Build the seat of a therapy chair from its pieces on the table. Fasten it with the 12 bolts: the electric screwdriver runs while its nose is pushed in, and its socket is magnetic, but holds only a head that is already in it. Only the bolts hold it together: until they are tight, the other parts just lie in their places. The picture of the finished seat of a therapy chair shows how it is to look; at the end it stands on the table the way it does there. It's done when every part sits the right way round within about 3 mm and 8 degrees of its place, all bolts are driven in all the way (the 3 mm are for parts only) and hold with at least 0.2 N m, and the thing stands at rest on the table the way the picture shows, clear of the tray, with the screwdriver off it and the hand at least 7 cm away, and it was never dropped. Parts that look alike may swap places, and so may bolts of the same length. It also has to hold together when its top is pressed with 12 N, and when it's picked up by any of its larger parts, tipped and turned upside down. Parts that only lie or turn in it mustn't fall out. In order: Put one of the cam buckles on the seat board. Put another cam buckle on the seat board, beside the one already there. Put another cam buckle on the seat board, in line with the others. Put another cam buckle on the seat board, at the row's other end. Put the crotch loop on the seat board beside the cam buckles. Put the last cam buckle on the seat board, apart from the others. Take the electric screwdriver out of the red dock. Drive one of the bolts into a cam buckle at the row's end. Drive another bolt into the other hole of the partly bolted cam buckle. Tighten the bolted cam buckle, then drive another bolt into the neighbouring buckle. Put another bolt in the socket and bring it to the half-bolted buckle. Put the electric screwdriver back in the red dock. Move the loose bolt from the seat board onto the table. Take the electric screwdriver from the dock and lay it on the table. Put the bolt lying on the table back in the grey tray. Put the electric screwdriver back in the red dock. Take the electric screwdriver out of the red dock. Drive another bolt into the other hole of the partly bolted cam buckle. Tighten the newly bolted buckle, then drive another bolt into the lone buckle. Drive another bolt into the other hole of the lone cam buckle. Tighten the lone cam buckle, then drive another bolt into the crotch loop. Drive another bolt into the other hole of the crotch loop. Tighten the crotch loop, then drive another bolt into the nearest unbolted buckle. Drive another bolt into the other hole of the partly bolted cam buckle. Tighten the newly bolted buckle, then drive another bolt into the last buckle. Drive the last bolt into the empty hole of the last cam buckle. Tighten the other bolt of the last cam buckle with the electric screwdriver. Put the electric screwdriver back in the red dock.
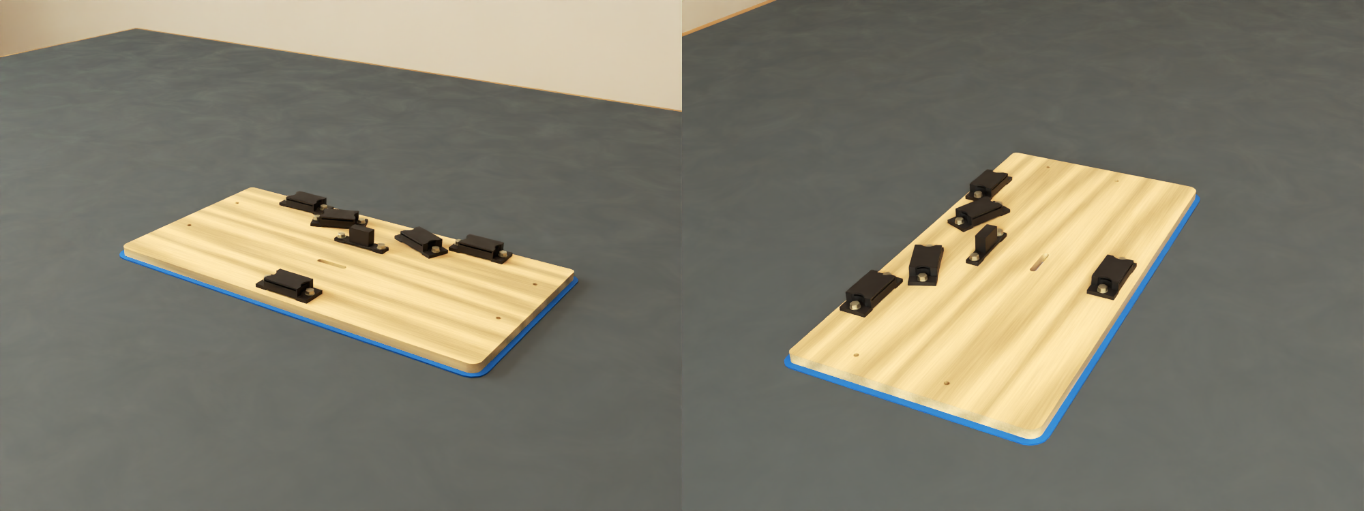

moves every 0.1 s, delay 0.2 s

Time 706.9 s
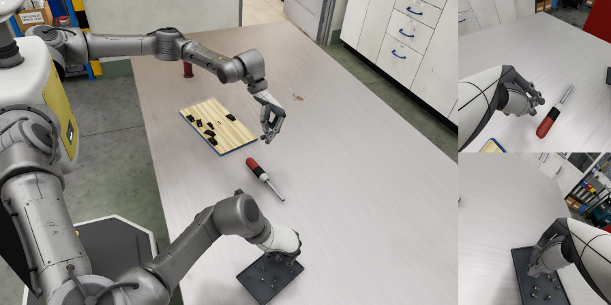C542 R532695363500600505600500495000t519546622i520557623m507548570r489545562e449624296 L528670453474584452404474507000t521437628i529442637m505455630r489455564e446630534

R498502501t498503498 Lt500487492i492519492m500504498
Rt498504499 Lt502479485i490523489m499508494r500500499
Rt498504499 Lt502479485i490522489m499507495r500499498
R499499500t498504498 Lt500486491i491517492m500501499
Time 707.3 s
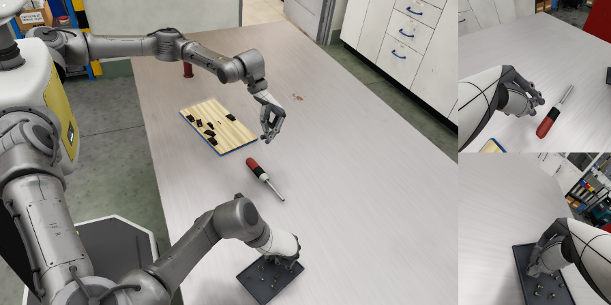C542 R532697363500600504600500496000t519545622i520557623m507548570r489545562e449625297 L528670453474584452404474507000t521437627i530444636m505458628r489455564e446630534

Rt498504498 Lt500488492m500498502
R499499500500501500500t498503498 Lt500489493i492516493m500497502
Rt498504499 Lt500488493
Rt498504499 Lt499496498i493513495m501496503r500501500
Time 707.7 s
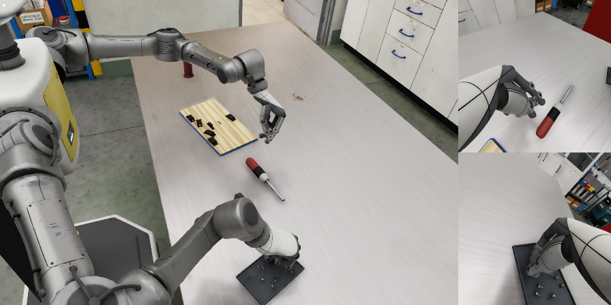C542 R532697363500600504600500495000t519546622i520557623m507548570r489545562e449625297 L528670453474584452404474507000t521437627i530444636m505460627r489454562e446630534

Rt498503499 Lt499495498r500501501
Rt499501499i500499499 Lt499498499i493512495m501495503
Rt500499500i500500499 Lt498500500i493511496m501495503r500500502
Ri500501500 Lt498503501i494510496m501494503r500500502
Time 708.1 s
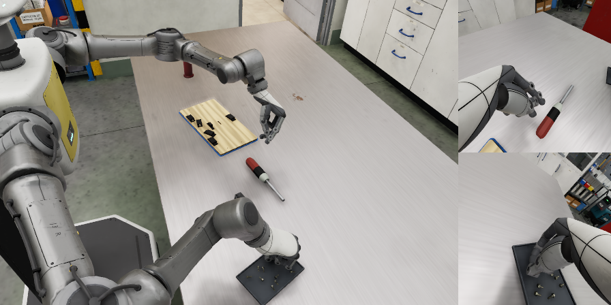C542 R532697363500600505600501495000t519546622i520557623m507548570r489545562e449625297 L528670453474584452404474507000t521437628i530443636m505458628r489455563e446630534

Rt500499500i500501500 Lt499498499i493513495m500497502
Rt500498500i500502500 Lt499497498
Rt499494500i499505501m500499505r500499504 Lt499492495i493516493m500499500
Rt499492500i499507501m499500506r500499506 Lt500491495i493517493m500501499r500500499
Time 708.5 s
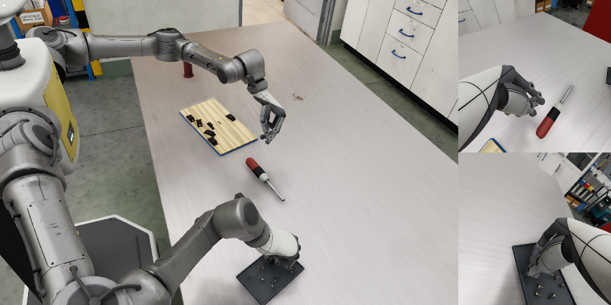C542 R532697363500600505600501495000t519545622i520558623m507548570r489545562e449625297 L528670453474584452404474507000t521437628i529442636m506457629r489455565e446630534

Ri499505501m499500507r500499506 Lt500487492i492519492m500503498
Rm500500502r500499505 Lt500485491i491518492m500503498r500500498
Ri499502500m500500502 Lt500489494i491515494m500501500
Rm500500502r500500502 Lt500487492i491515493m500501500
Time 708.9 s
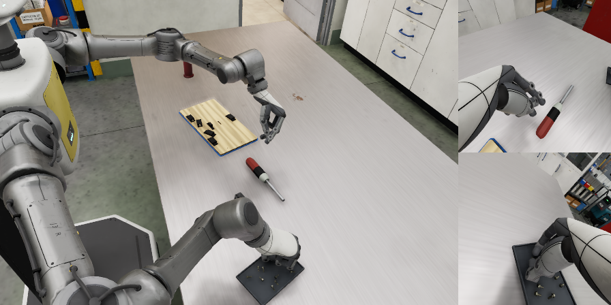C542 R532697363500600505600501495002t517537622i519564623m507547577r489544568e449625297 L528670453474584452404474507000t521437628i531445635m505458628r489455564e446630534

Rr500500501 Lt500487492
Rm500500502r500500501 Lt499492495i492516493m500499501
Ri500501501m500500502 Lt499493496i492513494m500498501
Lt499494496m500498501
Ri500500501 Lt499493496i493515494m500499500r500500501
Lt500488493i492518493m500502499
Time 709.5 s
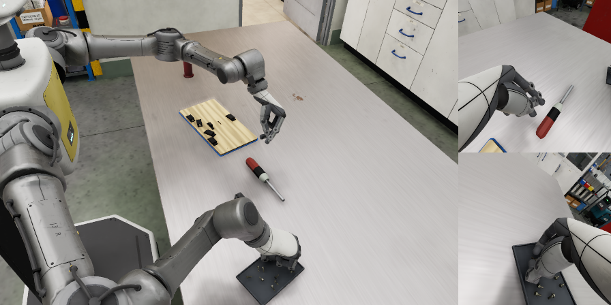C542 R532697363500600505600500495003t517537622i519565624m507547580r489543571e449625297 L528670453474584452404474507000t521437628i529442636m505458629r489455564e446630534

Lt500485491i492519492m500503498r499500500
Lt500490493i492518492m500501499r500500499
Lt499498498i494514494m500496502
Ri499500500 Lt498499499i496510496m500495503r501500500
Lt499498499i499495501m501489507r500501502
Lt501489496i505459502m502455515r500504521
Lt503483493i508425487m503408502r496480557
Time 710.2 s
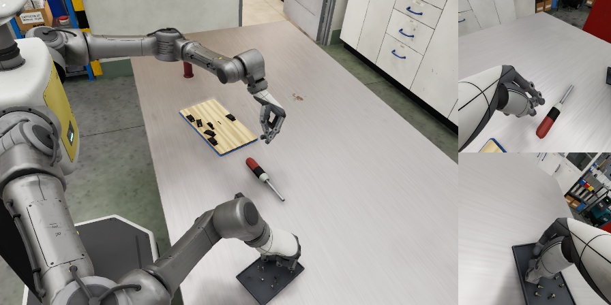C542 R532697363500600505600500495003t517537622i518565624m507547580r489543571e449625297 L528670453474584452404474507000t521437627i530442636m505454631r489455563e446630534

Lt504479491i506408464m501393476r490424561
Ri500499500 Li503441467m498425468r486382514
Li499474479m498468476
Lt501496497i499491490m499491490
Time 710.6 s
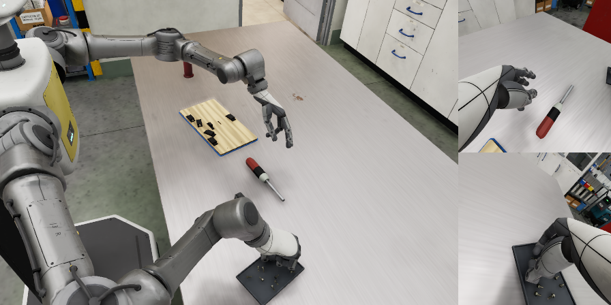C542 R532697363500600505600500495003t517537622i518565624m507547580r489543571e449625297 L529670453474584452404474507053t525416620i538351610m507343620r480387631e446630534

Lm500493491r499490489
Lt500499499i500497496r500497497
hold
hold
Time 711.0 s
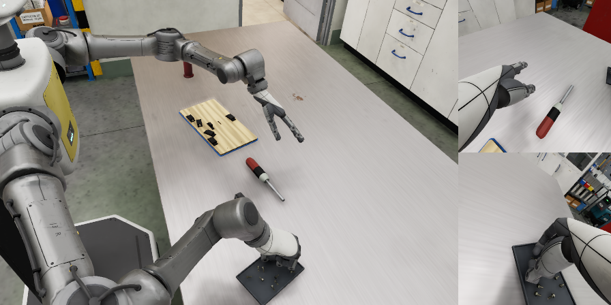C542 R532697363500600505600500495003t517537622i518565624m507547580r489543571e449625297 L528670453474584452404474507059t526412617i537342601m506332607r475341601e446630534

hold
Lt500502501i500501502
Lt496518511i497508510m500506507r501502502
Lt490550521i492525524m500520518r504510512
Lt485580518i490534528m500538526r509528523
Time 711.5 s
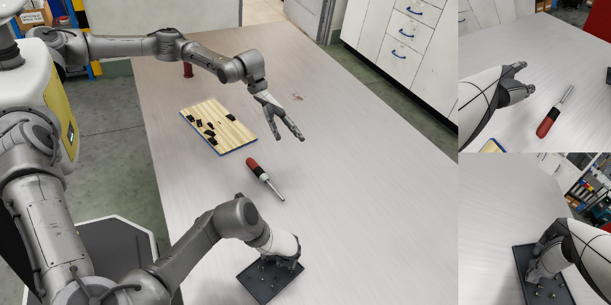C542 R532697363500600505600500495003t517537622i518565624m507547580r489543571e449625297 L528670453474584452404474507060t526413617i537343601m506331606r475340601e446630534

Lt487575508i492533521m500548522r511537525
Lr509532517
Li498510504m500519504r505519508
Lt498512497m500506500r502510503
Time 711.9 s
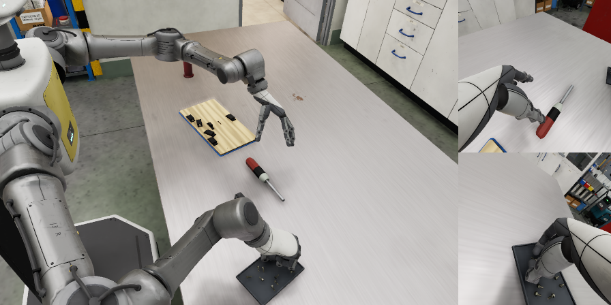C542 R532697363500600505600500495003t517537622i518565624m507547580r489543571e449625297 L528670453474584452404474507098t511493637i526381633m506376634r486372626e446630534

hold
hold
hold
hold
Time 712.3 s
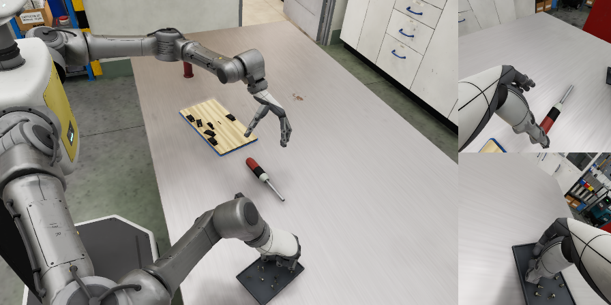C542 R532697363500600505600500495003t517537622i518565624m507547580r489543571e449625297 L528670453474584452404474507104t509510633i525388635m506387635r489387631e446630534

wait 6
Lt500499500i500501500m500501500
R499497500 L497499500502498499500t501496500i500504500m500504500r500504500
R498494500 L495498498505495498500t501493500i500507500m500508500r500507500
R496485497500504500500 L493497496509491496500t501491500i500509500m500510500r500510500
R493476492500508500500t500503499i500496498m500500499r500500499 L489496494514486494500t502490500i500510500m500511500r500511500
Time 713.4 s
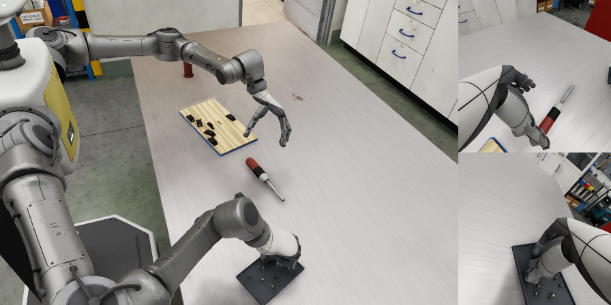C542 R532696363500600505600501495003t517537622i518565624m507547580r489543571e449624296 L528670452477586454403475502097t509506633i525392635m506391635r489391631e446629534

R489470485499514500500t500505499i501495498m500500496r500500497 L486497493518483493500t502489500i500510500m500511500r500511500
R486469479498519501500t500504499i501495498 L487498491520482494500t502489500i500511500m500511500r500511500
R484472476498523501500t500503499m500500497r500500497 L488501490521481496500t501494500i500511500m500511500r500511500
R482477473499525501500t500502500i500497500m500500497r500500497 L489502489521482498500t501494500i500506500m500505500r500505500
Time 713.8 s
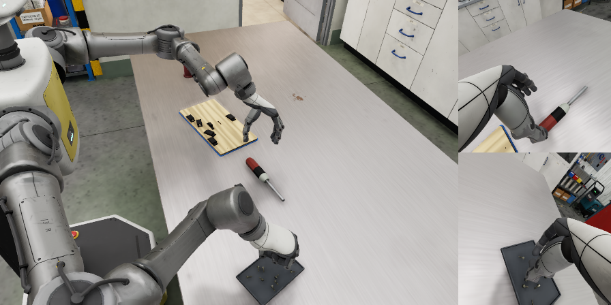C542 R528685357500600504597501475000t518540621i519561622m507547577r489543569e446616294 L524669450494596473404487474071t512493633i525405635m506405635r489404631e449625530

R481483473499525501500t499498501i499502502m500500502r500500503 L491502491517485498500t501495500i500504500m500505500r500505500
R481489476498523501500i499503502 L493501494512490499500t500493500i500503500m500501500
R484494482498519501500m500500502 L495501498508494500500t501479498i499512499m500506499
R489497488498513501500m500500502 Lt503466493i499520497m500510498
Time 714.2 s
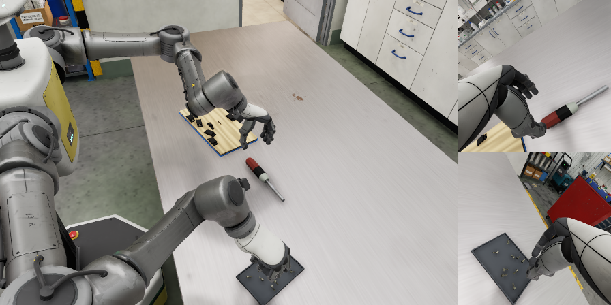C542 R520678345501600503581501442000t518540622i519561624m507547577r489543570e442608292 L521671447500600496413499451057t513486633i525413635m506412635r489412631e455621516

R494498494499507501500m500500502 Lt499504500i500498500m500500501
R497499498 Lt497516502i501490501m500496501
R499499500m500501502
hold
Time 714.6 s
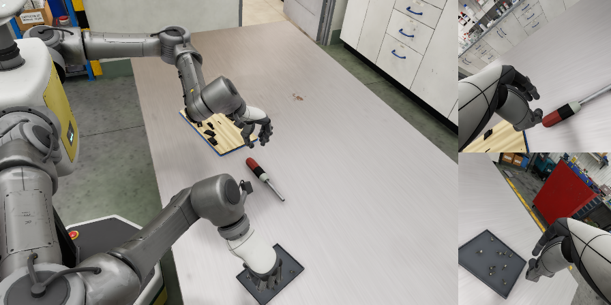C542 R517677342500600502573501432000t518539622i519563624m507546579r489543571e441607292 L520671447500600500414500449044t514477633i524418635m506415635r489413631e456621514

hold
hold
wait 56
L499502499
L501506496500501500500
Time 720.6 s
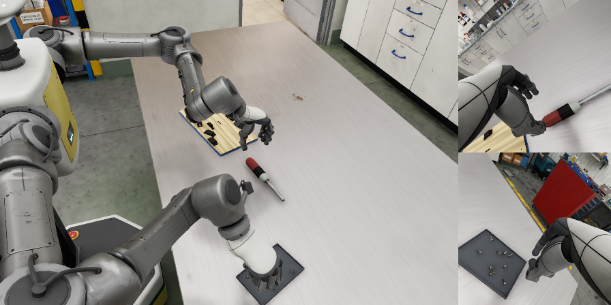C542 R517678342500600501573501432000t518539622i519563624m507547580r489543571e441607292 L520671447500600500414500450056t513485634i525413635m506413635r489413631e456621514

L503513492500502500500e502504491
Re502500501 L504519489500502500500
L505522488500502500500
L505522489499502499500
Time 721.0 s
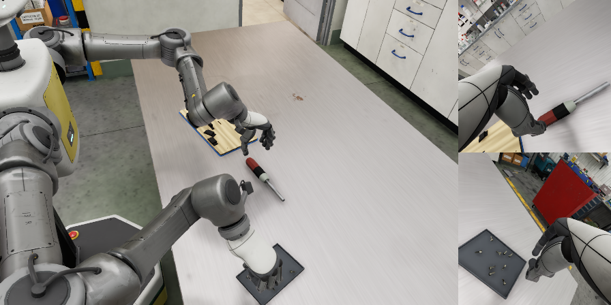C542 R517678342500600501573501432000t518539622i519563624m507547580r489543571e441607292 L522677443499600500413499451056t513485634i525413635m506413635r489413631e456622510

L503521492499502499500
L501517497
L499515499
L499514500
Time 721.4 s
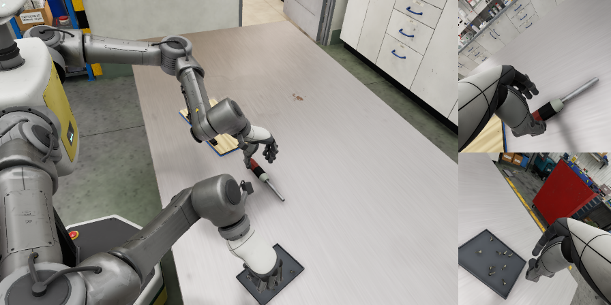C542 R518678342500600501573501432000t518539622i519563624m507547580r489543571e441607292 L524686440500600499411499454056t513485634i525413635m506413635r489413631e456628506

L499513500
L499513501
L499510501
L498506500
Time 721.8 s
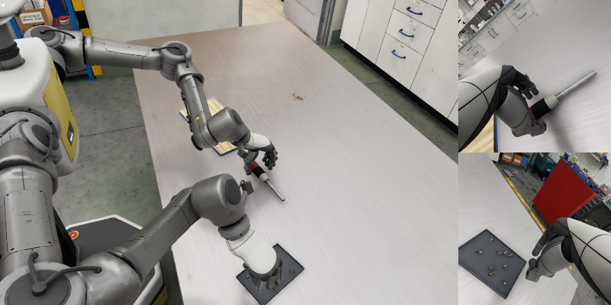C542 R517677342500600501573501432000t518539622i519563624m507547580r489543571e441607292 L524692440500600499411500453056t513485634i525413635m506413635r489413631e456632505

L498502500
hold
L499499501
hold
